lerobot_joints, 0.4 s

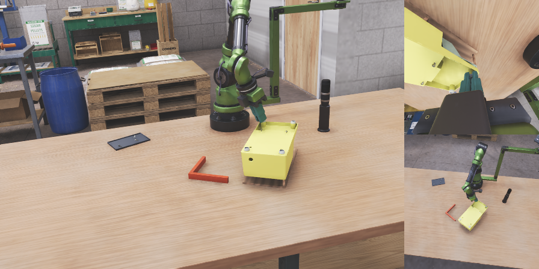R joints -34 14 -48 121 11 79 18, 301 30 132, -12 38 -92, -95 -30 0, 6. Camera 1510 -410 604, -91 17 -38, 21 97 -7
{"j1.pos": -33.8, "j2.pos": 14.3, "j3.pos": -47.7, "j4.pos": 121.4, "j5.pos": 11.4, "j6.pos": 78.8, "j7.pos": 17.5, "grip.pos": 6}

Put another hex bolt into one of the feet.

{"j1.pos": -33.8, "j2.pos": 14.4, "j3.pos": -47.6, "j4.pos": 121.4, "j5.pos": 11.4, "j6.pos": 78.8, "j7.pos": 17.5, "grip.pos": 22}
